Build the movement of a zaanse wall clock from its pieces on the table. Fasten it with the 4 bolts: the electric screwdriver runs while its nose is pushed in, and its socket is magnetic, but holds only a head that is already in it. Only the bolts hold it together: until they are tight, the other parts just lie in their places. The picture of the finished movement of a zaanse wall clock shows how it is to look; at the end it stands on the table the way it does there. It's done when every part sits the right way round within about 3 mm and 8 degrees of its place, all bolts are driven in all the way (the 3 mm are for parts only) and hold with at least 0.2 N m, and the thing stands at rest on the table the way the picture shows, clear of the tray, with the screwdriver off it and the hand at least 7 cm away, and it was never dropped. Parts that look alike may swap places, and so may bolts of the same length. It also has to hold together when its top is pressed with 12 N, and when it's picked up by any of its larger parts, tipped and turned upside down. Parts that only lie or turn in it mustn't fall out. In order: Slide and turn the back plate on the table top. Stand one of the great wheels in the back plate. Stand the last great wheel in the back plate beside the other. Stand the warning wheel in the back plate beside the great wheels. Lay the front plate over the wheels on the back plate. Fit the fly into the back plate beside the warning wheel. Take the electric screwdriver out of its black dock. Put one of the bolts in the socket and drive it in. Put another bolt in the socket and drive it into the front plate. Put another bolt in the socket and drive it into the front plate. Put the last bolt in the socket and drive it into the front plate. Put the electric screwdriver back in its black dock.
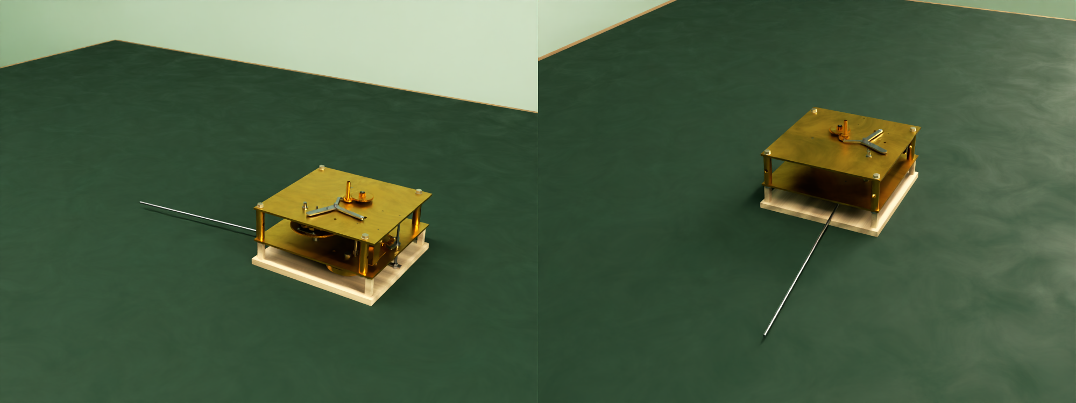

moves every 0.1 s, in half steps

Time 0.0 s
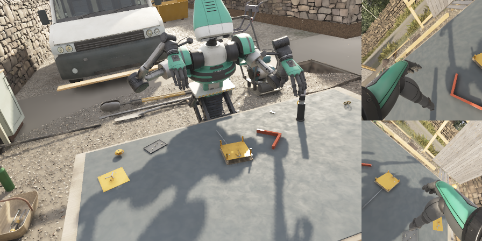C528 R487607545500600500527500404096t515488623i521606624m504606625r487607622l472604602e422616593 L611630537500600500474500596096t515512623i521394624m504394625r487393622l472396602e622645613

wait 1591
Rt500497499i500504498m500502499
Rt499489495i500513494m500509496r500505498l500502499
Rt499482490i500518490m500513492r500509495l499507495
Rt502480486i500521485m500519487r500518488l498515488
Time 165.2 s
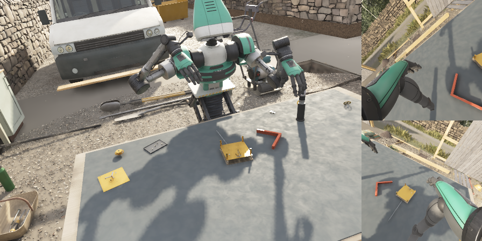C528 R503604549531594512533501406096t515464606i521630607m504630608r487631605l470624585e424618592 L611630537500600500474500596096t515512623i521394624m504394625r487393622l472396602e622645613

R550480521516496463500
R548478521518496463500
R546476522520496464500
R541472519521498466500
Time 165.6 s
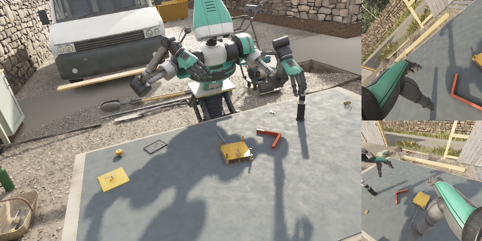C528 R514600554553581524537504407096t515464606i521630607m504630608r487631605l470624585e426622590 L611630537500600500474500596096t515512623i521394624m504394625r487393622l472396602e622645613

R539470518521498466500
R535466517521498466500
R532466519523498467500
R529464518524498469500e510514494
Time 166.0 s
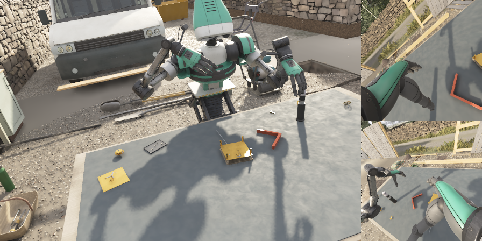C528 R522592558569562536539510409096t515464606i521630607m504630608r487631605l470624585e429626588 L611630537500600500474500596096t515512623i521394624m504394625r487393622l472396602e622645613

R527464517524498469500
R523462516524498469500
R521460516526498470500
R517458513526498470500
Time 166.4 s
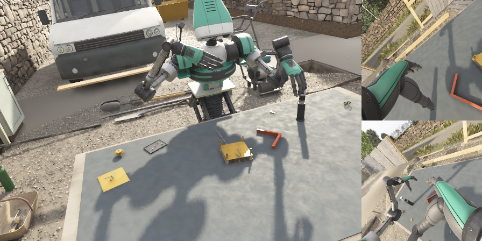C528 R527584562580539546543517411096t515464606i521630607m504630608r487631605l470624585e431629586 L611630537500600500474500596096t515512623i521394624m504394625r487393622l472396602e622645613

R516458510526498470500
R512458509528498472500
R510456509528498472500
R506458508528498472500
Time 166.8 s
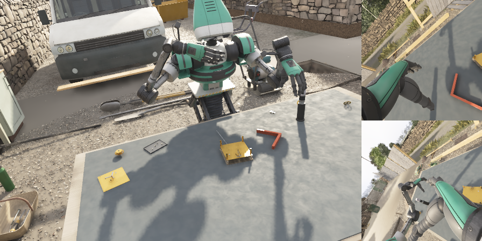C528 R530574564584512553549525416096t515464606i521630607m504630608r487631605l470624585e434632585 L611630537500600500474500596096t515512623i521394624m504394625r487393622l472396602e622645613

R503458505530498472500
R502458500530498472500
R500458498530498472500
R498458493531498475500
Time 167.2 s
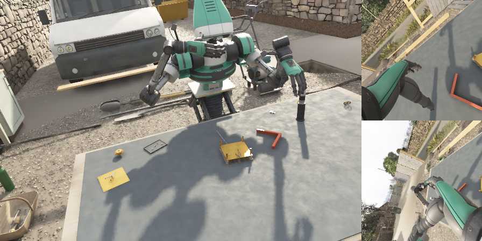C528 R531565565583485554555531423096t515464606i521630607m504630608r487631605l470624585e437636584 L611630537500600500474500596096t515512623i521394624m504394625r487393622l472396602e622645613

R494458492531498475500
R492460492531498475500
R492462490531498475500
R491464487531496475500
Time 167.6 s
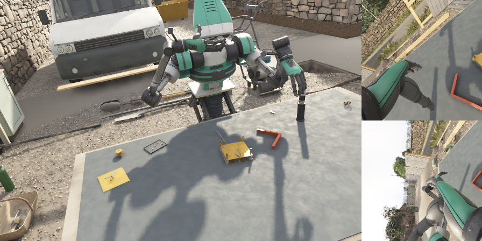C528 R529555563578460549562538432096t515464606i521630607m504630608r487631605l470624585e439638584 L611630537500600500474500596096t515512623i521394624m504394625r487393622l472396602e622645613

R489466485531496475500
R486468484531498477500
R484468483531498477500
R482470481531498477500
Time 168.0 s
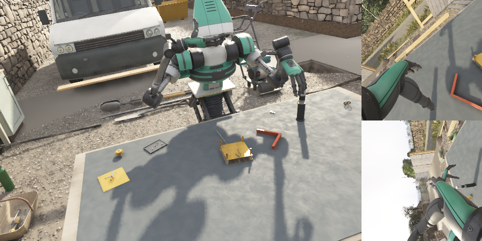C528 R526548559568438539570540442096t515464606i521630607m504630608r487631605l470624585e440639584 L611630537500600500474500596096t515512623i521394624m504394625r487393622l472396602e622645613

R483472477533496475500
R482474475533496477500
R482476475533496477500
R480478472533496477500
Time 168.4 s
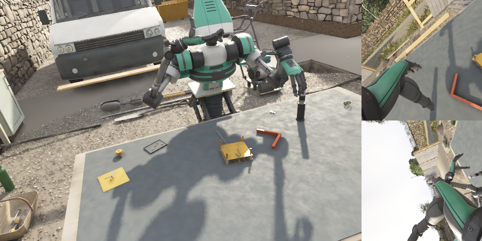C528 R522542553556420524578541453096t515464606i521630607m504630608r487631605l470624585e440640585 L611630537500600500474500596096t515512623i521394624m504394625r487393622l472396602e622645613

R479482470533496477500
R477484467533496477500
R478486465535496478500
R476488465535496478500
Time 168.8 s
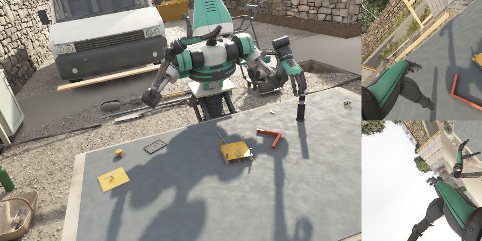C528 R517538546541409505586537465096t515464606i521630607m504630608r487631605l470624585e437639586 L611630537500600500474500596096t515512623i521394624m504394625r487393622l472396602e622645613

R474490464533498477500
R474494464533496477500
R478498465530496479500
R485500478520498486500
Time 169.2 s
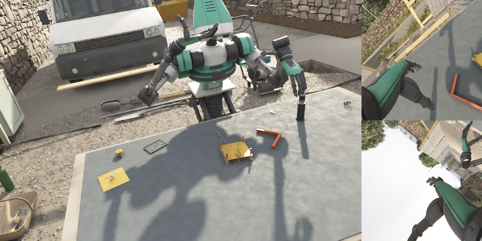C528 R511536537527405485592530475096t515464606i521630607m504630608r487631605l470624585e433636589 L611630537500600500474500596096t515512623i521394624m504394625r487393622l472396602e622645613

hold
hold
hold
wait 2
R496500493507500496500
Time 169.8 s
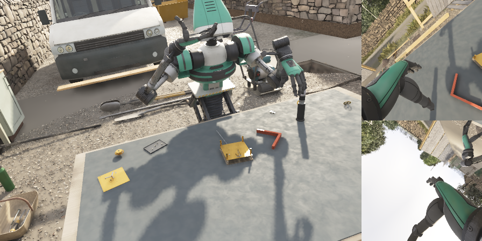C528 R511536536525405481593529476096t515464606i521630607m504630608r487631605l470624585e431635589 L611630537500600500474500596096t515512623i521394624m504394625r487393622l472396602e622645613

R487502476519498488500
R480504466527496482500
R476508463532496479500
R476510463532496479500
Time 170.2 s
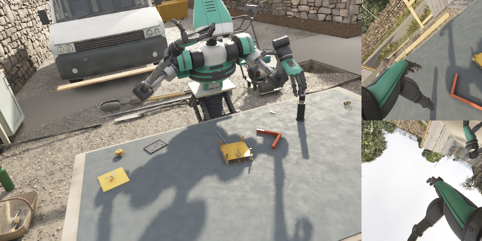C528 R507537530515407466596522483096t515464606i521630607m504630608r487631605l470624585e426629593 L611630537500600500474500596096t515512623i521394624m504394625r487393622l472396602e622645613

R476514463532496479500
R477518461532496479500
R479520462534496480500
R478522464532496479500
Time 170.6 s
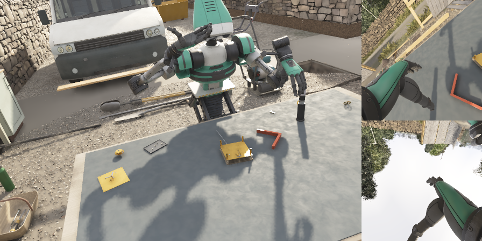C528 R502541521504416446599511490096t515464606i521630607m504630608r487631605l470624585e420620597 L611630537500600500474500596096t515512623i521394624m504394625r487393622l472396602e622645613

R480524466532498479500
R480528464535498478500
R480528464535498478500
R482534465534498480500
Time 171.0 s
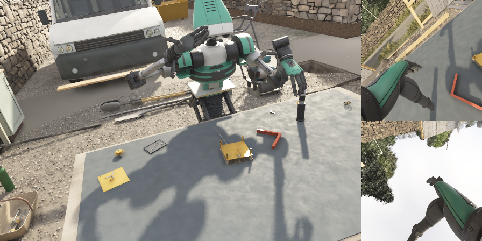C528 R497547513493432427600498493096t515464606i521630607m504630608r487631605l470624585e418614600 L611630537500600500474500596096t515512623i521394624m504394625r487393622l472396602e622645613

R482536466532498479500
R483538469533498477500
R485540471535498478500
R486544474534498480500
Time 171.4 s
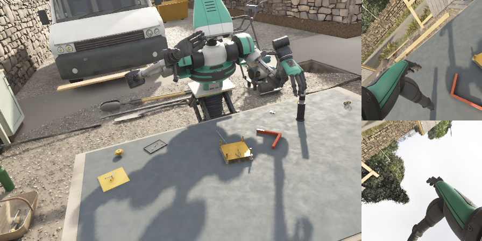C528 R494556505485452413598485492096t515464606i521630607m504630608r487631605l470624585e417613600 L611630537500600500474500596096t515512623i521394624m504394625r487393622l472396602e622645613

R487544476534498480500
R489546477535498478500
R489546479535500478500
R490548483534500480500
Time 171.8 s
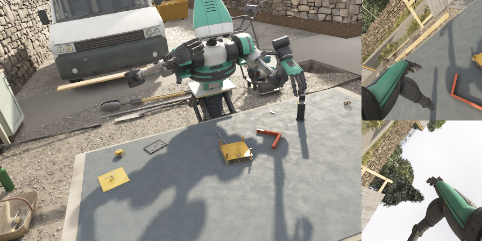C528 R491566500481477405595472488096t515464606i521630607m504630608r487631605l470624585e417612601 L611630537500600500474500596096t515512623i521394624m504394625r487393622l472396602e622645613

R489550485534500480500
R491552487534500480500
R493554488534502480500
R496556491534502480500
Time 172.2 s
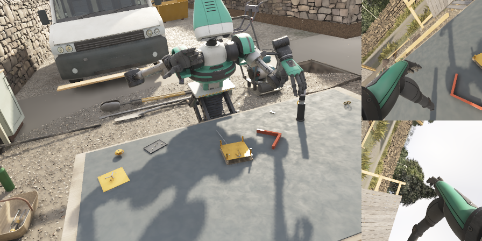C528 R489578497479503402591463479096t515464606i521630607m504630608r487631605l470624585e417612601 L611630537500600500474500596096t515512623i521394624m504394625r487393622l472396602e622645613

R497556495536502480500
R497556497535502482500
R496554499534502482500
R498556501536502480500
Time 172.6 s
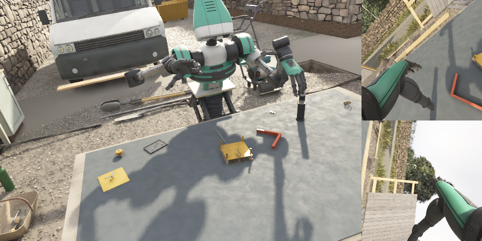C528 R489591496480529407585458468096t515464606i521630607m504630608r487631605l470624585e417612601 L611630537500600500474500596096t515512623i521394624m504394625r487393622l472396602e622645613

R499558506536502480500
R500558508535504482500
R499558512535504484500
R500556515537504485500
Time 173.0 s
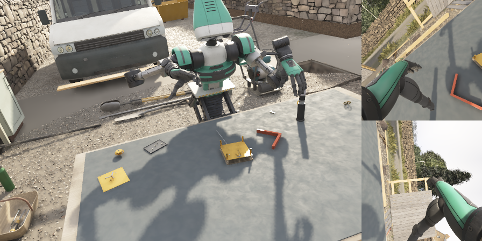C528 R488604498483554418578457456096t515464606i521630607m504630608r487631605l470624585e417612601 L611630537500600500474500596096t515512623i521394624m504394625r487393622l472396602e622645613

R501556519537506485500
R505554522537506485500
R504552524537506485500
R504552526537506485500
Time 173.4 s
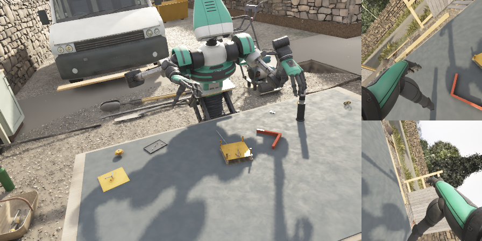C528 R489616503487575435572462442096t515464606i521630607m504630608r487631605l470624585e417612601 L611630537500600500474500596096t515512623i521394624m504394625r487393622l472396602e622645613

R505552530536506487500
R504550534536506488500
R504546534536506488500
R501544535538508489500
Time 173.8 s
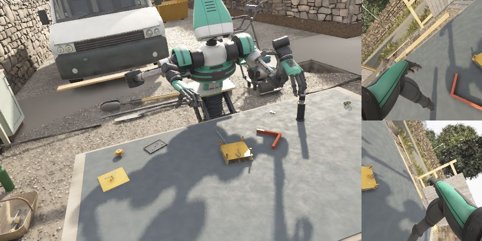C528 R490627510492590457566472430096t515464606i521630607m504630608r487631605l470624585e417613602 L611630537500600500474500596096t515512623i521394624m504394625r487393622l472396602e622645613

R501542537538508489500
R500540541537506491500
R499538543537506491500
R500534539535506492500
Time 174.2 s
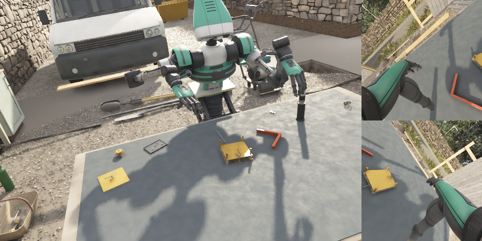C528 R490636519497598482561488422096t515464606i521630607m504630608r487631605l470624585e416613602 L611630537500600500474500596096t515512623i521394624m504394625r487393622l472396602e622645613

R502528533528506495500
R502520525521504497500
R501512519515504498500
R501506511509502498500
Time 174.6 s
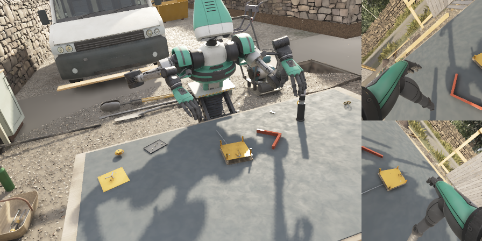C528 R491641525500600499558499419096t515464606i521630607m504630608r487631605l470624585e416613602 L611630537500600500474500596096t515512623i521394624m504394625r487393622l472396602e622645613

hold
hold
hold
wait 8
R504502499500496500500
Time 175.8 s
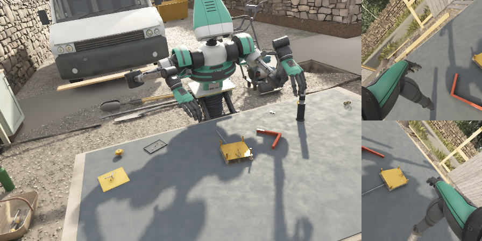C528 R491641526500600500558500419096t515464606i521630607m504630608r487631605l470624585e416613602 L611630537500600500474500596096t515512623i521394624m504394625r487393622l472396602e622645613

R511506499500494500500
R519512497500488500500e508502485
R527518492500482500500
R540524489500474500500
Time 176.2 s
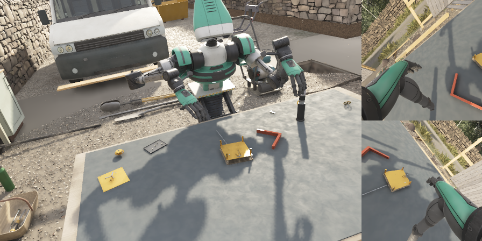C528 R495644525500600500566500425096t515464606i521630607m504630608r487631605l470624585e418614599 L611630537500600500474500596096t515512623i521394624m504394625r487393622l472396602e622646613

R552532490500468500500
R558536490500464500500
R558536490500464500500
R560534491500464500500
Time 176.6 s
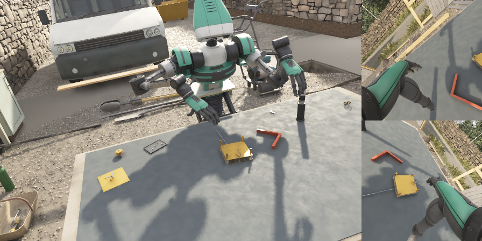C528 R507651523500600501583501444096t515464606i521630607m504630608r487631605l470624585e424620591 L611630537500600500474500596096t515512623i521394624m504394625r487393622l472396602e622645612

R560534491498464500500
R561536489498462500500
R559538488498462500500
R557538488500464500500
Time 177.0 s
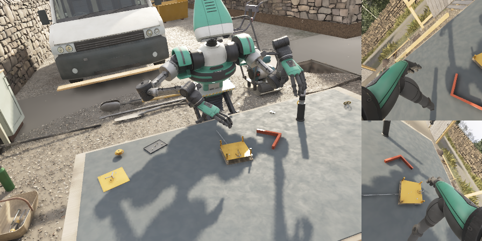C528 R519659520500600500595500468096t515464606i521630607m504630608r487631605l470624585e434626582 L611630537500600500474500596096t515512623i521394624m504394625r487393622l472396602e622645612

R557536488500464500500
R559536486500464500500
R559536486498464500500
R554538489499464498500
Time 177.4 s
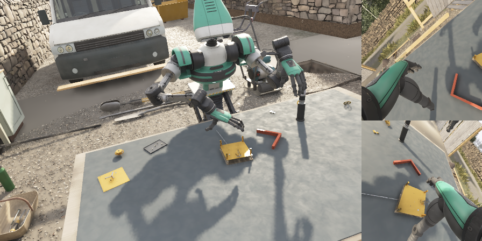C528 R531667518500600500600500493096t515464606i521630607m504630608r487631605l470624585e447631575 L611630537500600500474500596096t515512623i521394624m504394625r487393622l472396602e622645612

R550538492500466500500
R541542494500472500500
R533546494498480500500
R520544495498488500500
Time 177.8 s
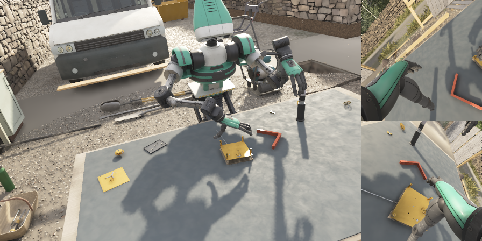C528 R539676516500600500599500512096t515464606i521630607m504630608r487631605l470624585e459634571 L611630537500600500474500596096t515512623i521394624m504394625r487393622l472396602e622645612

R511538497500494500500
R504526499500496500500
R500518500
R500508500
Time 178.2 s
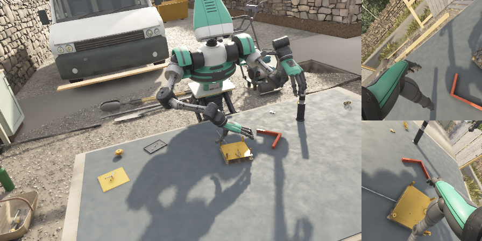C528 R540681516500600500599500514096t515464606i521630607m504630608r487631605l470624585e461636571 L611630537500600500474500596096t515512623i521394624m504394625r487393622l472396602e622645612

hold
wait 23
R500502500
R500508500t500500501i500499501m500500501r500499501l500500499e500496500
R502520500t500501501m500499501
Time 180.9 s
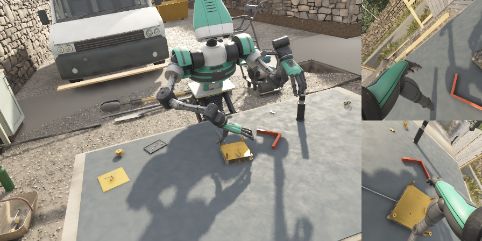C528 R540682516500600500599500514096t515464606i521630607m504630608r487631605l470624585e462636571 L611630537500600500474500596096t515512623i521394624m504394625r487393622l472396602e622645613

R502530500t500500501i500498501l500501500
R504540501t500501501i500498501r500499501l500501499
R502542499498502500500t500505504i500496503m500498501r500498501
R502538500t500509506i500494504m500497502
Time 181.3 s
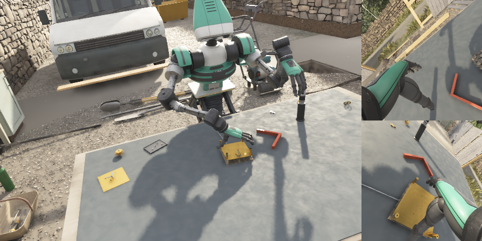C528 R541689516500600500599500514096t515466608i521627609m504629609r487629606l470624585e463639572 L611630537500600500474500596096t515512623i521394624m504394625r487393622l472396602e622645613

R502532500t500514509i500492505m500495503
R502520500t500497498i500502499m500500501
R500512500i500505497
R500506502t500491494
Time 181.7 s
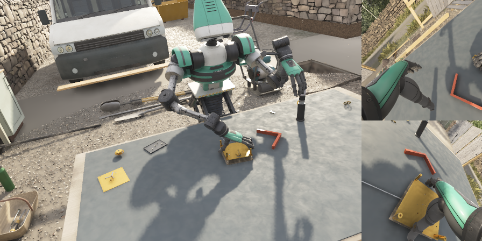C528 R541694516500600500599500513096t515469611i521625611m504627611r487628606l470623585e464640573 L611630537500600500474500596096t515512623i521394624m504394625r487393622l472396602e622645613

Rt500497498
R500500500
Rt500501501m500499501r500501500l500499501
Rt500503503m500499500r500496504l501496504
Rt500506504i500497502m500498501
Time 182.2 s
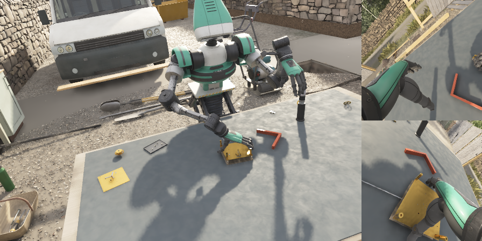C528 R541695516500600499599500513096t515468611i521627610m504627611r488626609l471621588e464641573 L611630537500600500474500596096t515512623i521394624m504394625r487393622l472396602e622645613

Rt500511506i500494503m500496501
Rt500516508i500491505m500495502
Rt500512506r500497502l501498502
Rt500505504i500499501m500499501r500497502l501498503
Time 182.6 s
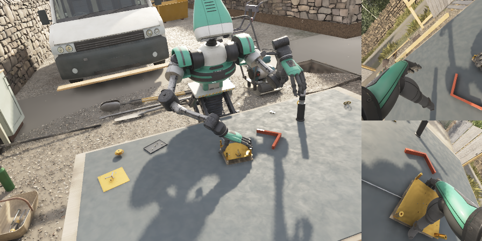C528 R540694516500600499599500513096t515476615i521619614m504622613r488623611l471619590e463640573 L611630537500600500474500597096t515512623i521394624m504394625r487393622l472396602e622645613

Rt500499500i500502499m500502500
Rt500496498i500503499r500499501
Rt499500500i500501500m500500501r500497502l500498502
Rt500502502i500498502m500498502r500497503l500497503
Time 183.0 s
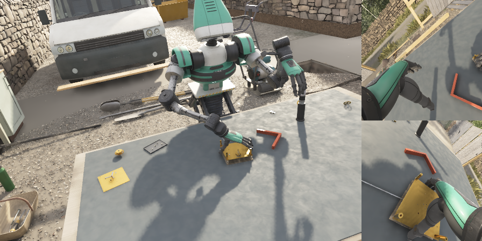C528 R541695516500600499599500513096t515474615i521622613m504623614r488620613l472617593e464641573 L611630537500600500474500596096t515512623i521394624m504394625r487393622l472396602e622645613

Rt500504502m500497502r500497502
Rt500504502i500497502r500498502l500498502
Rt500505502m500498501r500498501l500498501
Rl500499501
Rt500505502i500498501m500498501r500498501l500499501
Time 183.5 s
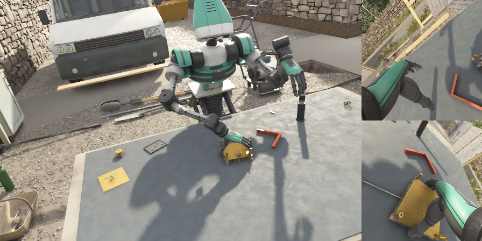C528 R541694516500600499599500513096t515476616i521619615m504620616r488617615l472614595e464641573 L611630537500600500474500596096t515512623i521394624m504394625r487393622l472396602e622645613

R500498500t500506503i500497502m500498502
Rt500507503i500496502m500498501r500498501
R502498500t500509504i500495503m500497502r500497501l500499501
Rt500510504i500494503l500498501
Rt500511504m500497501
R502500500t500513504i500493503m500497501l500499501
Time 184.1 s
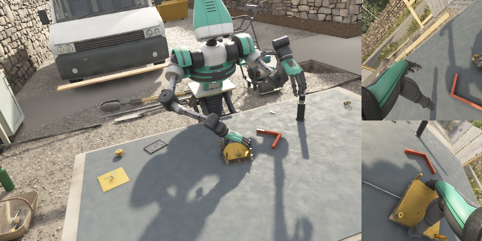C528 R541694516500600499599500513096t515478617i521618617m504616618r488617616l472610598e464641573 L611630537500600500474500596096t515512623i521394624m504394625r487393622l472396602e622645613

Rt500514505i500492503r500497501
Rt500514505
R502500500502500500500t500515505i499491504m500497501
Rt500516505
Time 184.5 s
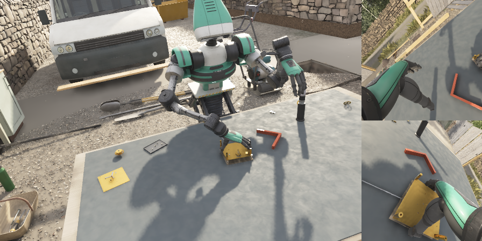C528 R541694516500600500599500513096t515479617i521617617m504615619r488617616l472610598e464641573 L611630537500600500474500596096t515512623i521394624m504394625r487393622l472396602e622645613

R502500500500500500500t500517505i500491504m500497501
Rt500518506i500490504m500497501r500496501
R502500500
hold
Rr500498501
Rt500519506
hold
Rr500497501
hold
Ri500491504
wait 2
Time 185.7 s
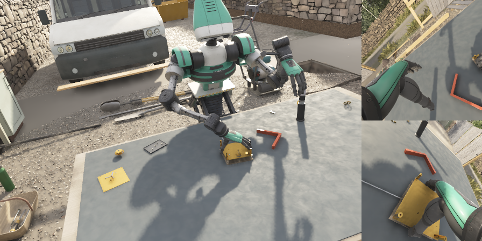C528 R541694516500600500599500514096t515478618i521617617m504615619r488616616l472610598e464640573 L611630537500600500474500596096t515512623i521394624m504394625r487393622l472396602e622645613

R496500501500504500500
R489502503500508500500
R478502507500514500500t501518505m500497501
R467502508500520500500t503517505m500496501r500495502
